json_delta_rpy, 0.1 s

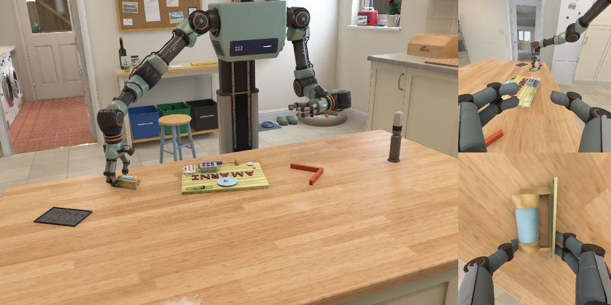R 381 -659 24, -2 2 -100, 77 -64 -2, 48, tips 0 -32 145, 12 33 146, -12 33 146. L 404 48 207, 0 -100 -9, -100 0 0, 44, tips 0 31 130, 12 -30 131, -12 -30 131. Base. Camera 1841 -713 617, -89 30 -34, 33 94 -4

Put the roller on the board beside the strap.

{"right": {"position": {"x": 0.1, "y": 0.2, "z": 4.3}, "grip": 0.26}, "left": {"grip": 0.36}}
